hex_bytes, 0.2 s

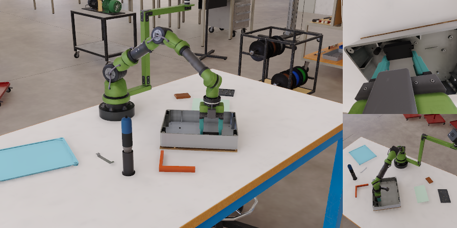R 162 746 1580, 0 100 0, -100 0 8, 64. Camera 803, 0 39 92, 100 0 0

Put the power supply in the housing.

80080080F800800800620
